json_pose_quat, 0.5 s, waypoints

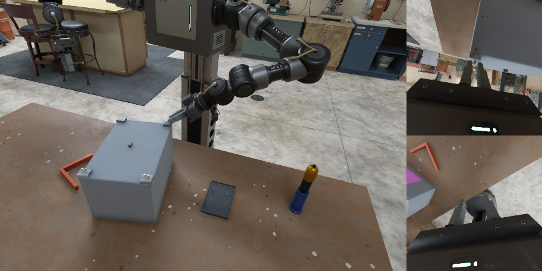R 469 -332 284, 11 21 -97, -19 -96 -23, 39. L 465 216 217, 35 -73 -59, 90 43 0, 12. Base. Camera 1058 660 678, -72 -38 -58, -50 87 5
{"right": {"position": [0.469, -0.332, 0.284], "rotation": [0.110, -0.988, 0.102, -0.042], "gripper": 0.039}, "left": {"position": [0.465, 0.216, 0.217], "rotation": [0.382, 0.476, 0.755, -0.240], "gripper": 0.012}, "base": [0.000, 0.000, 0.000]}

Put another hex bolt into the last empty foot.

{"right": {"position": [0.469, -0.333, 0.284]}, "left": {"position": [0.463, 0.266, 0.213], "rotation": [0.300, 0.395, 0.825, -0.270]}}
